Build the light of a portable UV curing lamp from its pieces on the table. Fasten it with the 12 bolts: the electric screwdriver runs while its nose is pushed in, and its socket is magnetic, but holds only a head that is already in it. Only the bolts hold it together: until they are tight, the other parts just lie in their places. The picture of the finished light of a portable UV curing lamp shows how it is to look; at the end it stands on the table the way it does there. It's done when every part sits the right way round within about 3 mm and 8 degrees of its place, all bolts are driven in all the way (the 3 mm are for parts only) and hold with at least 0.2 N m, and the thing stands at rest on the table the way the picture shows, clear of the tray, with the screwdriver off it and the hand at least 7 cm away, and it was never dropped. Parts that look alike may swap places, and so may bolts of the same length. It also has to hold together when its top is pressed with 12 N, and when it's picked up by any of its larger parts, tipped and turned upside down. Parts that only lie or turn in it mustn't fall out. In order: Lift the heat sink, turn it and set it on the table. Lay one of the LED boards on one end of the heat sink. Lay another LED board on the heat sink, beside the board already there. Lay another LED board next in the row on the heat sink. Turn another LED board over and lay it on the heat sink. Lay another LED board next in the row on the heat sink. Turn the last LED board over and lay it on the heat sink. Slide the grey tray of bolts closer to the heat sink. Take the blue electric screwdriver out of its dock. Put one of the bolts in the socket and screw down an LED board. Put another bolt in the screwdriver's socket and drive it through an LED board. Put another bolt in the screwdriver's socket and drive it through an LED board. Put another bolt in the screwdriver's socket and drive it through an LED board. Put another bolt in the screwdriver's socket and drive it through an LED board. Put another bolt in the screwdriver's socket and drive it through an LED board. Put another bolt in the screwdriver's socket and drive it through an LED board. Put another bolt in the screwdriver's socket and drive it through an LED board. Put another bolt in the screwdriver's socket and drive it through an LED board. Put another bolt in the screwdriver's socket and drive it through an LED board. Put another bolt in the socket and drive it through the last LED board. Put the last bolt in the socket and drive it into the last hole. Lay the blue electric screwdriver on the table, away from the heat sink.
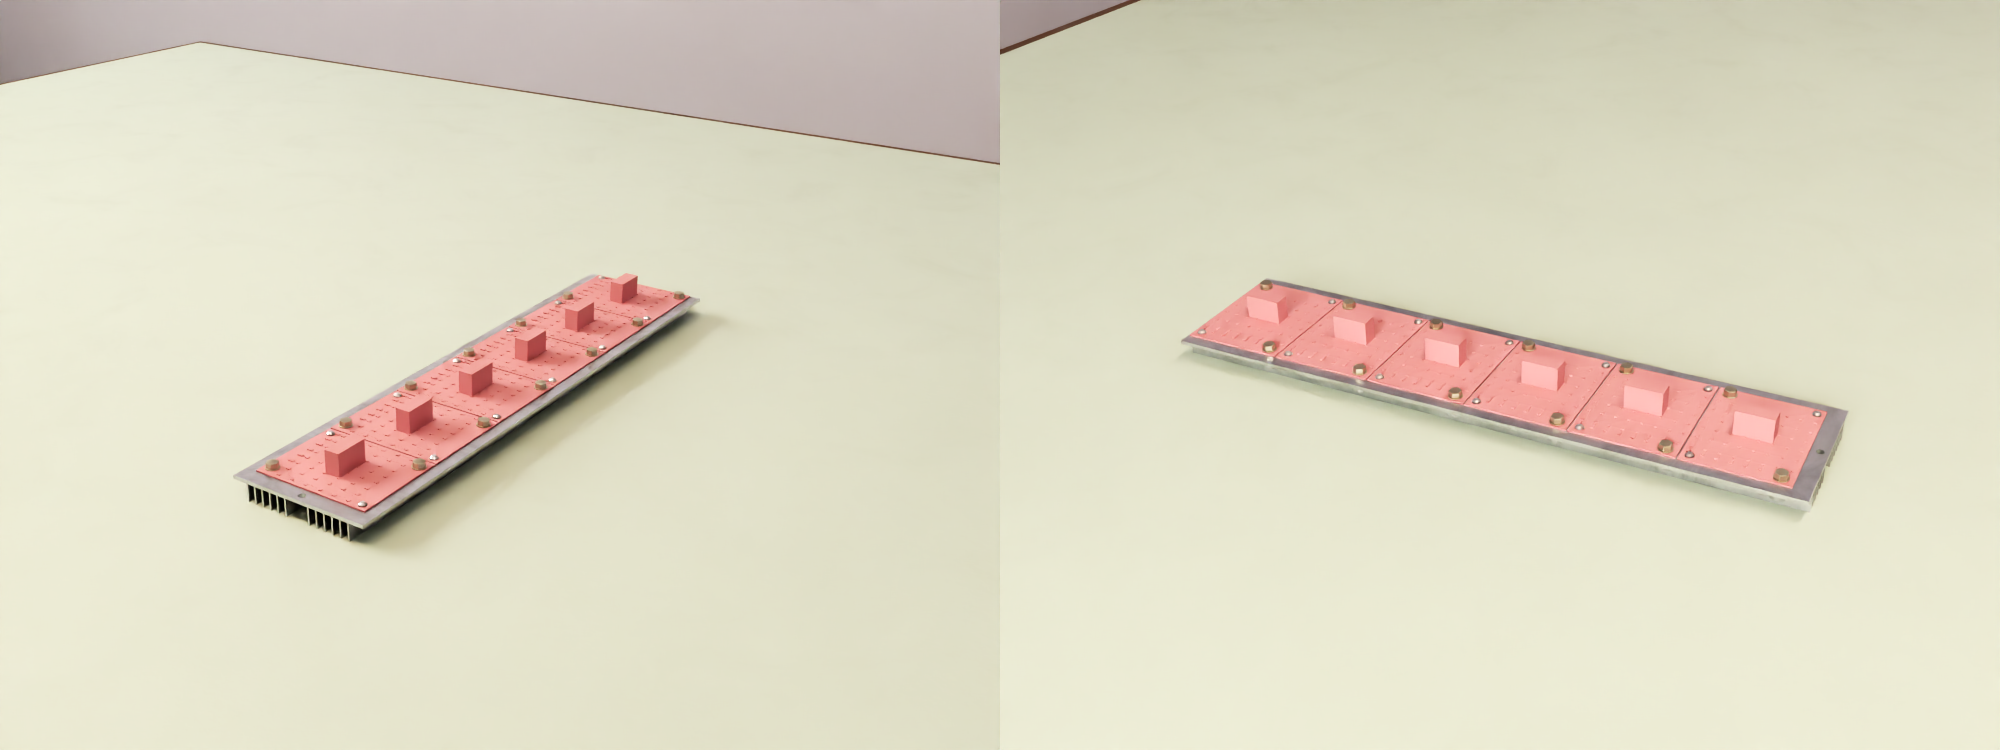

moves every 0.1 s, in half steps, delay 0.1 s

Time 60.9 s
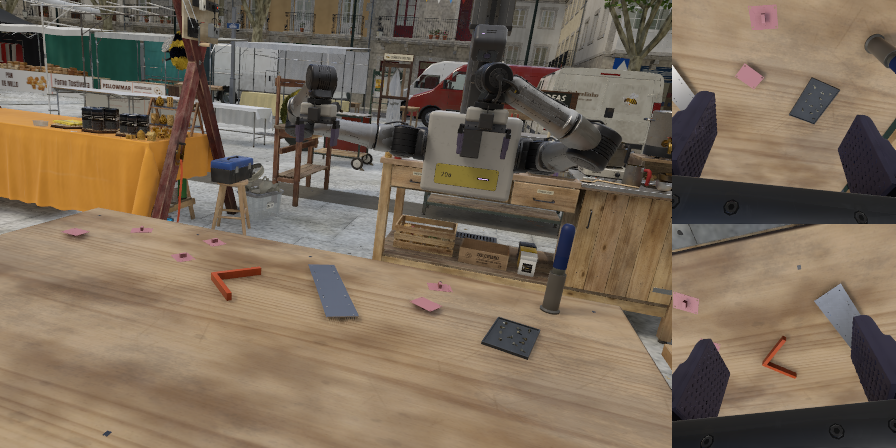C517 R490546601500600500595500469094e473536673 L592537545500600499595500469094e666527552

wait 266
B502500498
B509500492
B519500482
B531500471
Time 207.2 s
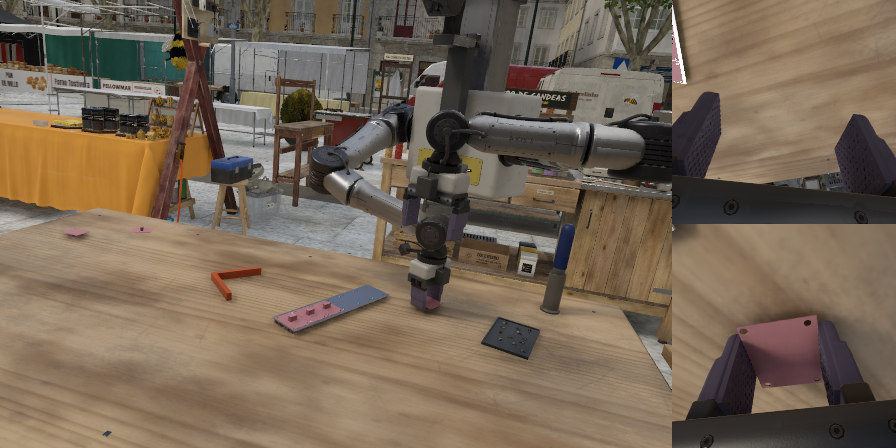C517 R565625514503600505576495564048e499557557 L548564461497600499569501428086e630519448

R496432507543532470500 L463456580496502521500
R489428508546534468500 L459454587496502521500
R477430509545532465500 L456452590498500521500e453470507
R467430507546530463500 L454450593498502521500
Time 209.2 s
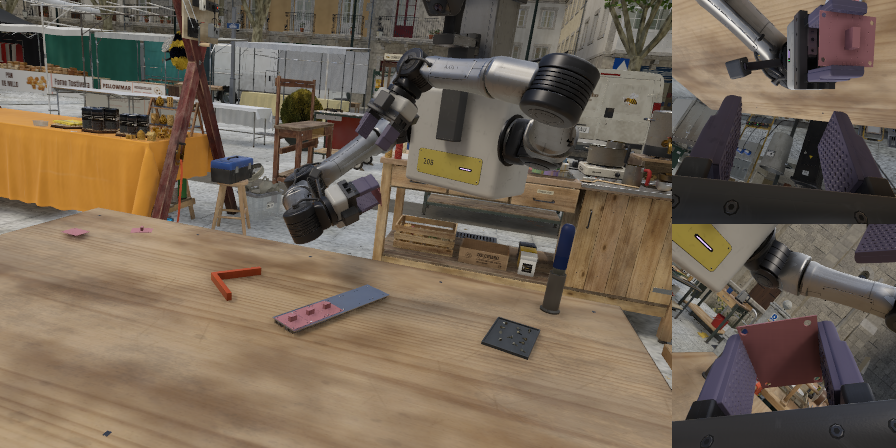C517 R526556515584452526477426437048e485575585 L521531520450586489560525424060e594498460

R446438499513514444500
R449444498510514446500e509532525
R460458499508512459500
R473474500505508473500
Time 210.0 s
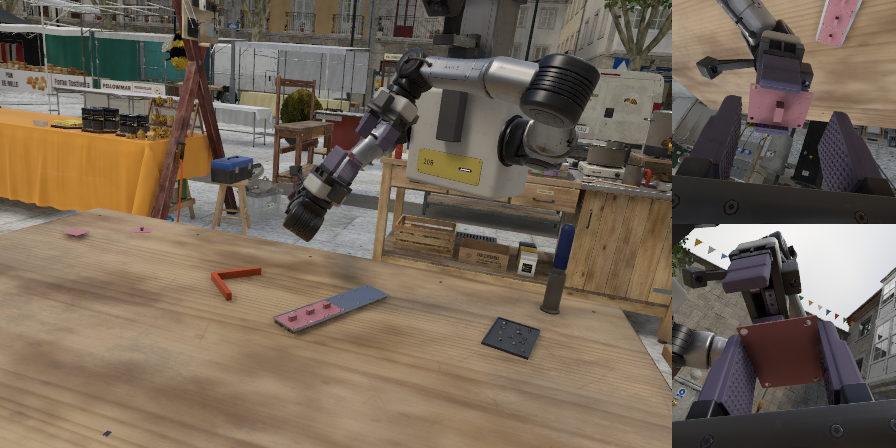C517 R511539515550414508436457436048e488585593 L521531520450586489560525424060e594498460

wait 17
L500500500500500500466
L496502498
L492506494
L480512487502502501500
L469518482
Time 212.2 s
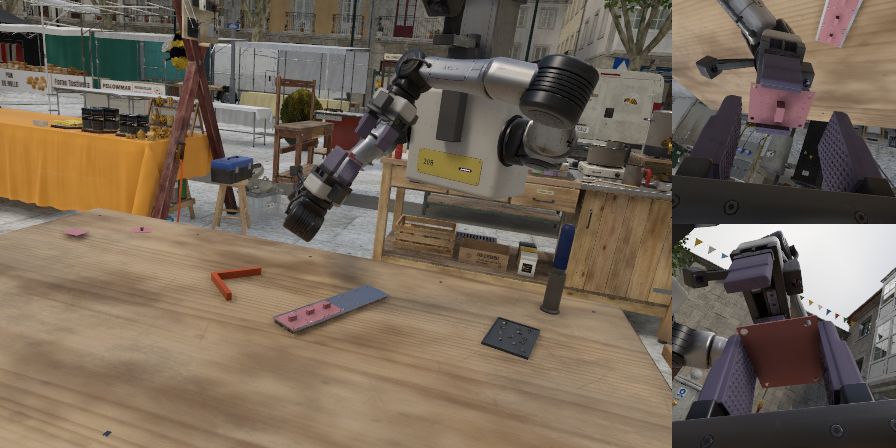C517 R511539515550414508437457436048e488585593 L520532519450586489560525424060e594498460

L465522480
L466524482
L472522488502502501500
L480522494e493510501
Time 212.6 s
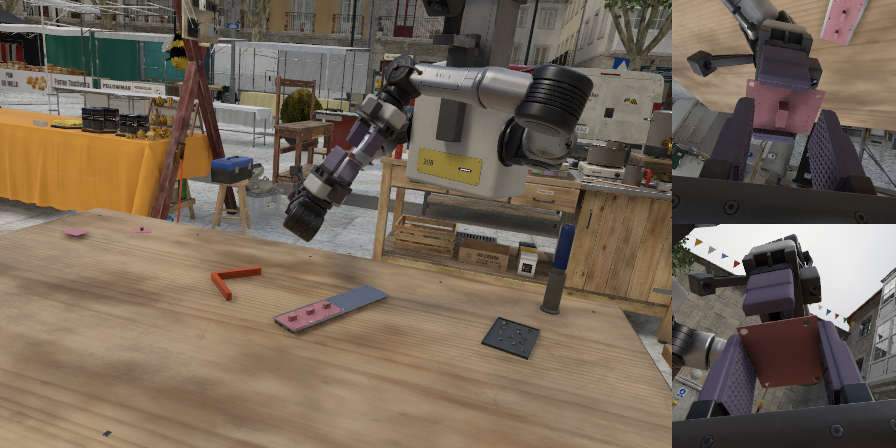C517 R511539515550414508437457436048e488585593 L514536516450586490559526424039e592503459

L488516496500500500500
L494510499
L496506500
hold
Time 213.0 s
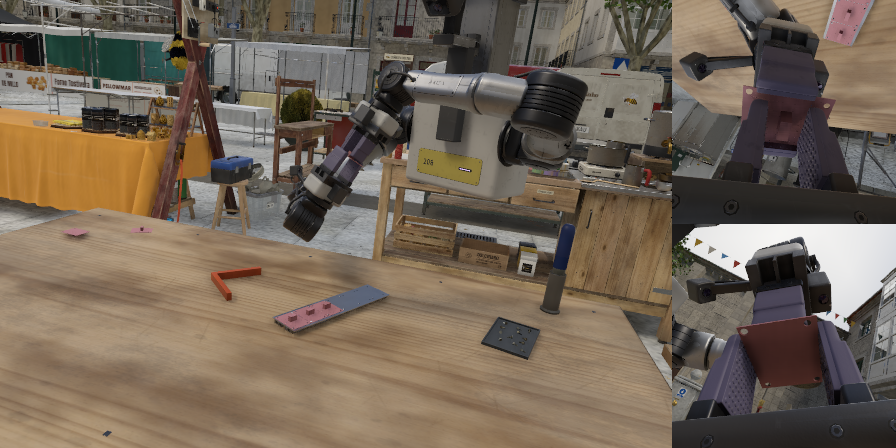C517 R511539515550414508437457436048e488585593 L511540515450586491559526424026e591504459

hold
L500500500500500500474
hold
hold
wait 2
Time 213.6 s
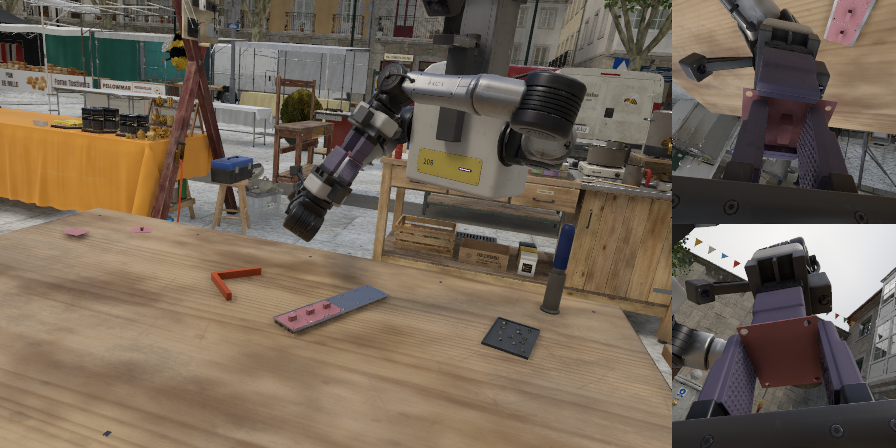C517 R511539515550414508437457436048e488585593 L511540515450586491559526423022e590505459

hold
hold
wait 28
R500500500500500500514
hold
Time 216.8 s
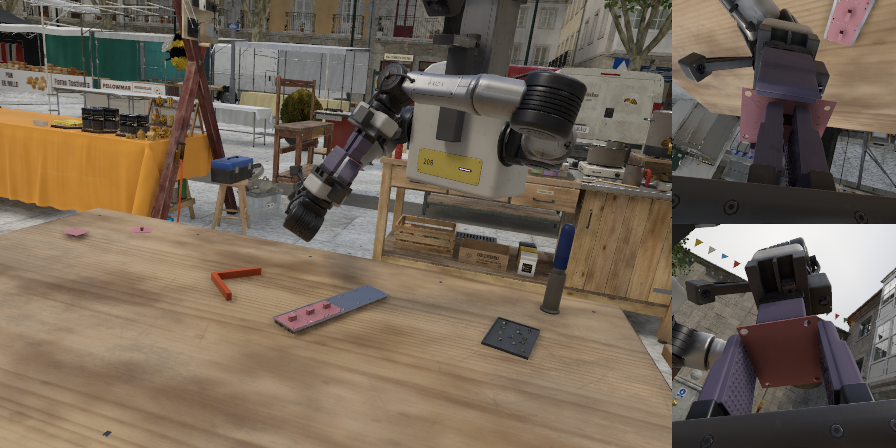C517 R511539515550414509437457436048e488585593 L511540515450586491559526424007e590505459

hold
hold
hold
R498506499499498506500
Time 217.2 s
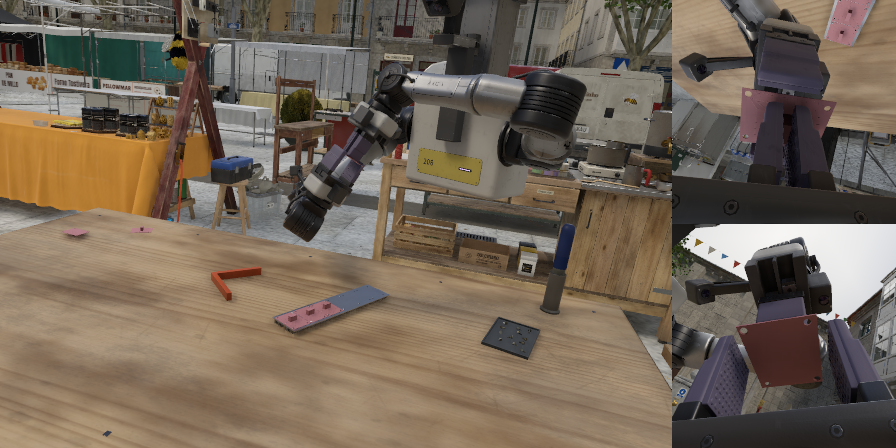C517 R511539515550414509437457436062e488585593 L511540515450586491559526423007e590505459

R496514498502494514500
R489526499503490529500
R483538502504486545500
R477542509506484557500 L501508498501500498500
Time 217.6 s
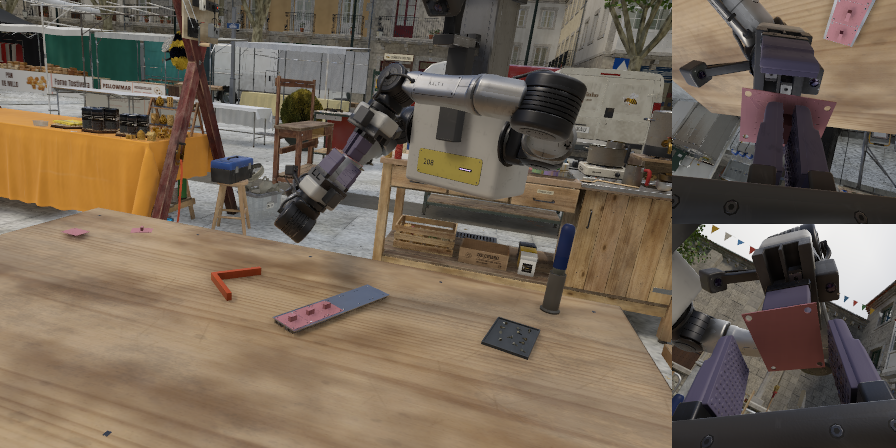C517 R510543514562422511447449432062e486582592 L511540515450586491559526423007e590505459

R473536517508484563500 L499520497500500496500
R468528531510486566500e449424516 L500544496503500490500
R465520541510488566500 L501568494503498486500
R461518545513492566500 L503588490503498481500
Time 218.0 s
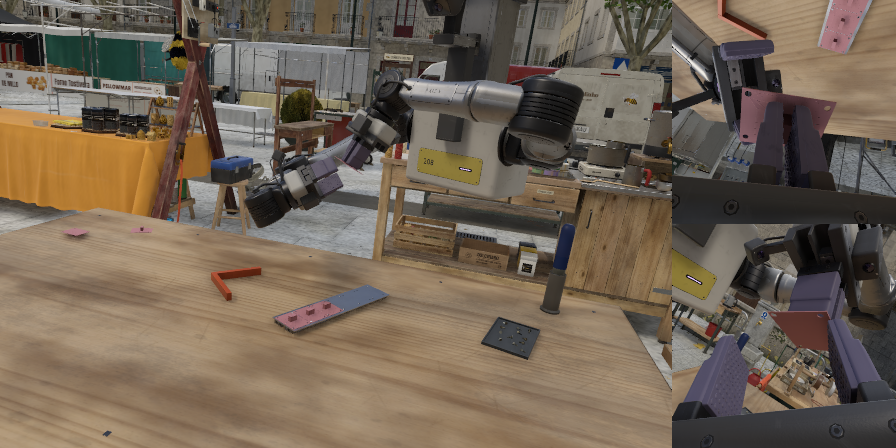C517 R504550519588456515481437425062e477569592 L511546514454589492560524424007e590507459

R463520544513494566500 L504598488504498479500
R463520544515496566500 L506602489504498479500
R462520543515498566500e463426541 L506604489504498479500e486548502
R459518544515502566500 L506604489504498479500
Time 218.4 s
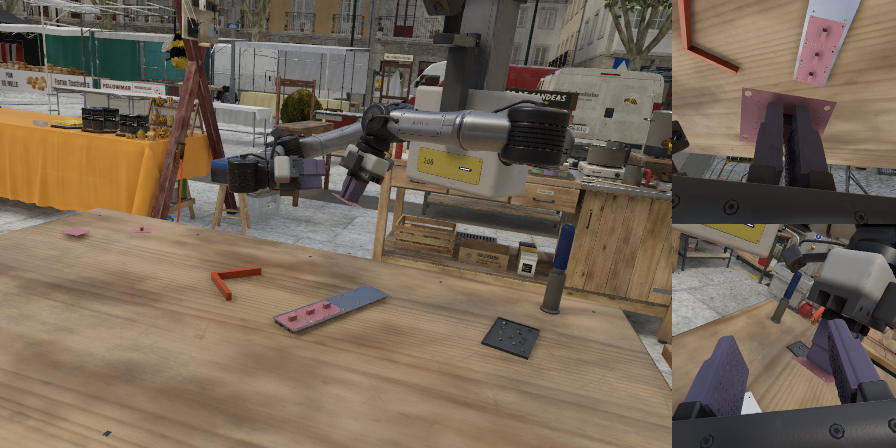C517 R496555528599499516513444418062e468555600 L511567512467594494564517425007e587517458

R456516545513504566500 L505600487504498479500
R456516545513506566500 L506600488502498479500
R455518544513510566500 L506600489502498479500
R453516543510514566500 L505600491504498479500e482548513
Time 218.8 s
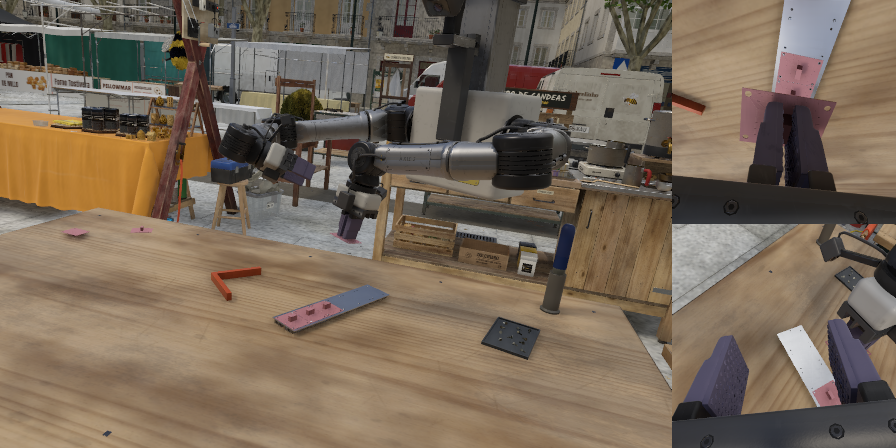C517 R487558537589543515532463413062e462541610 L512588509483598496567509427007e584528459

R452516545509514565500 L501600489504498479500
R450514544507516565500 L500596487502498483500
R449516541507520565500 L503592490501498485500
R449512541505522564500 L503574495500500491500
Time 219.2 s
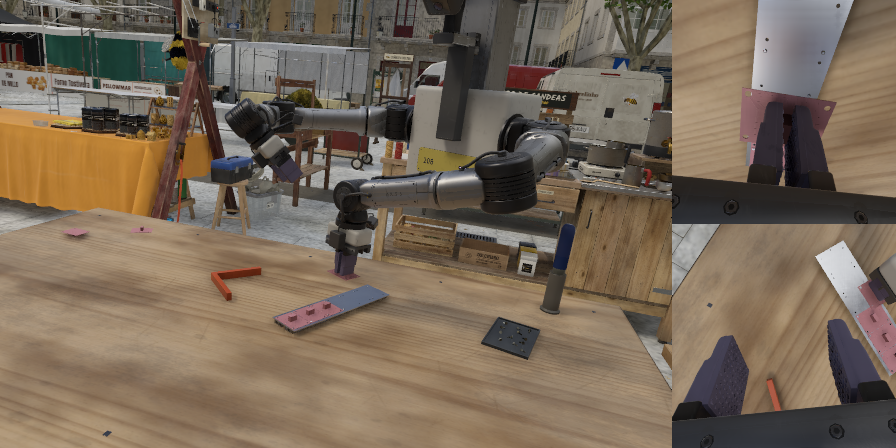C517 R477562546561578510534485407062e459530622 L513609507496600498569501428007e580539463

R447510540501522564500 L501560498500500496500
R447508540500522561500e503464558 L498540499
R452506540497522557500 L500526500e496508503
R462504534496518547500 L500512500
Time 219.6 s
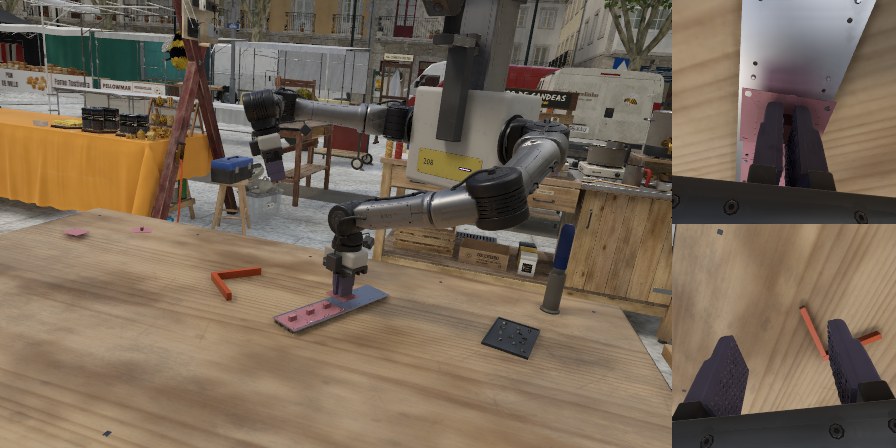C517 R466564555522597504522499402062e459523634 L513621506500600499569499428007e579547465

R473502522496514534500 L500502500
R485502512499508520500
hold
R499500502499500502500
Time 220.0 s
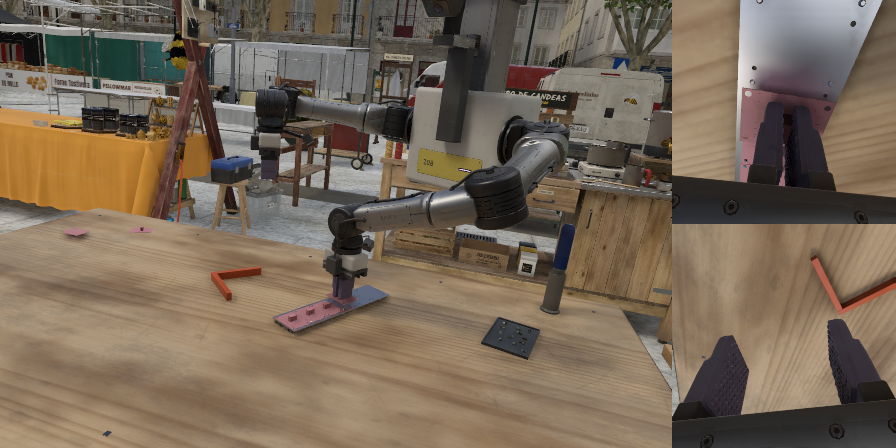C517 R461565559501600500513500401062e460520641 L513622506499600499569499428007e578547465

hold
L500500500
hold
hold
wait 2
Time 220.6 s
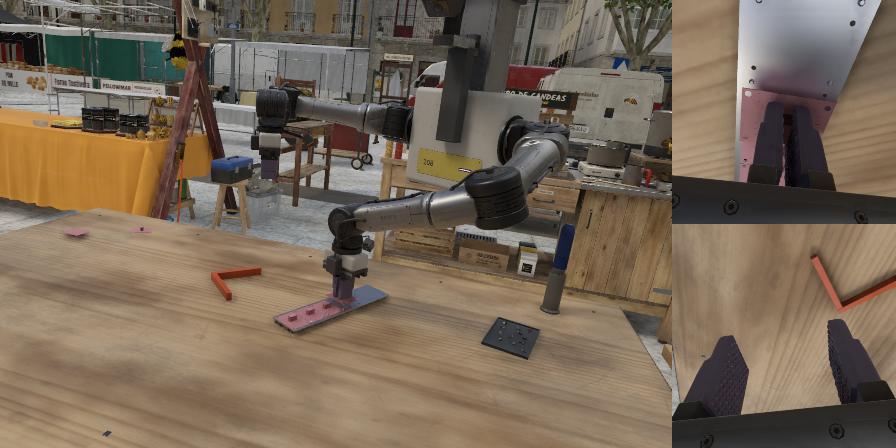C517 R461565559501600500514500401062e460520641 L513622506499600499569499428007e578547465

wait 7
L500502500
L502506501
L502510501
L502512501
L500510500
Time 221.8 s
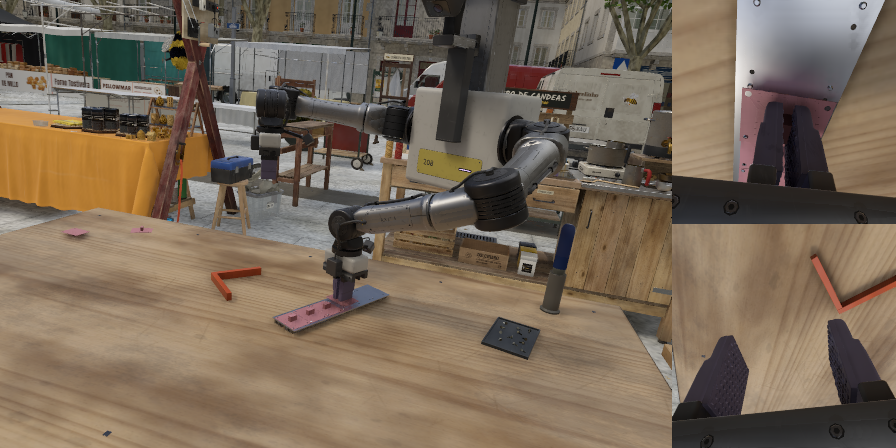C517 R461565559501600500514500401062e460520641 L513623506500600499569499428007e578548465

L500508500
L500508500
L500508500
hold
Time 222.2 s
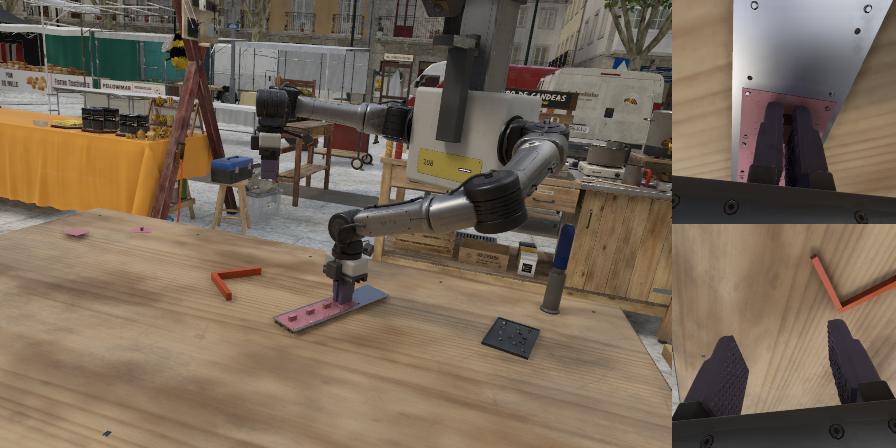C517 R461565559501600500514500401062e460520641 L513625506499600499569499428007e578549466

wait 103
L500502500500500500514
L500502500500500500511
hold
hold
hold
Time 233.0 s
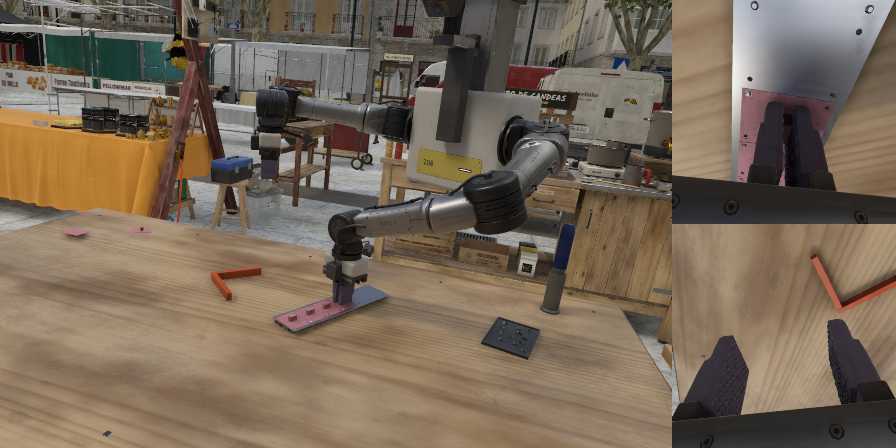C517 R461565559501600500514500401062e460520641 L513625506500600499569499428011e578549466

hold
R500500500500500500514
R498502508500506500500 L500492500
R493506521501514503500 L500482500
R484512548502528505500 L500466500
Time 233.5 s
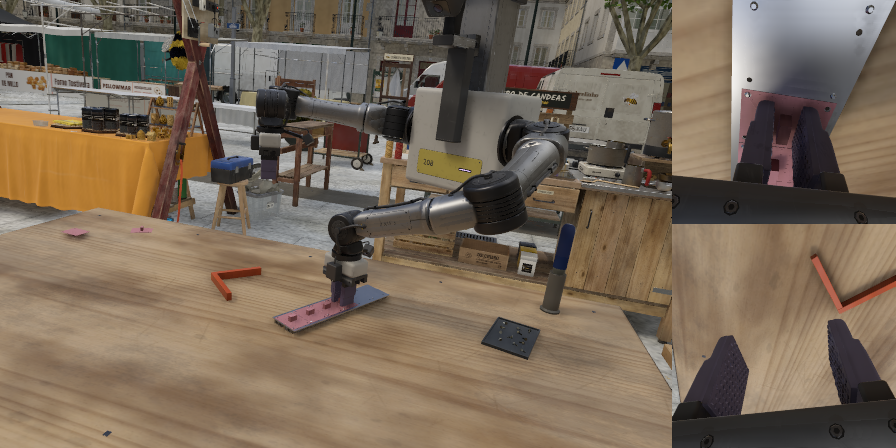C517 R461565560501600500512500401062e460520642 L513625506500600499569499428018e578549466

R474516572500542509500 L500452500
R468520592499552511500 L503436495
R463524600497556510500 L507428483e516452481
R462526602497560510500 L512420464
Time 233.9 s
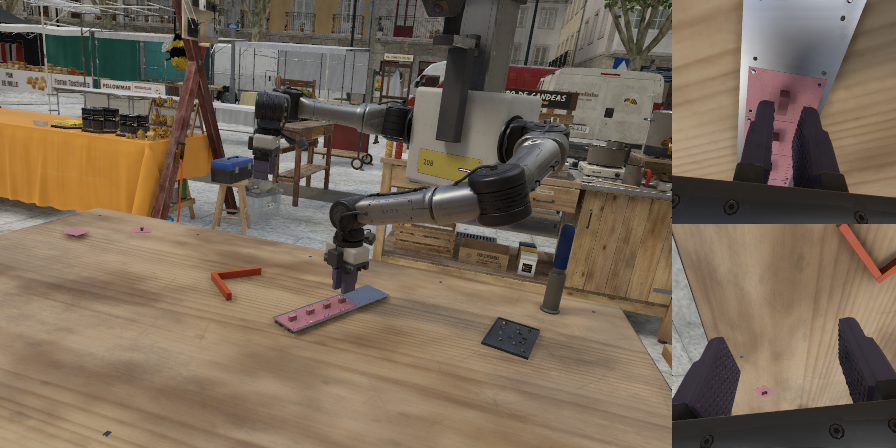C517 R456568573495600500485499401076e462522655 L513615506499600499569500428018e579544464

R462526602496560512500 L516418447
R464528603496560512500 L520422436
R463528605494560512500 L523420431
R462526602492560511500 L523422431
